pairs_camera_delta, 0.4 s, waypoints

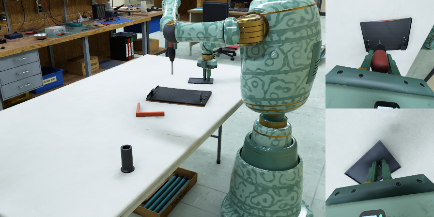R 262 -177 2058, 1 92 38, 79 22 -57, 13. L 45 -314 1740, 2 93 38, 81 21 -55, 36. Base. Camera 648, -2 -92 -38

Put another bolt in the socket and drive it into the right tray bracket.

R: position x=-4 y=-10 z=-11 rotation rx=+0.0 ry=+0.0 rz=+0.0 grip=+2 | L: position x=+0 y=-1 z=-1 rotation rx=-0.1 ry=+0.0 rz=+0.0 grip=-10
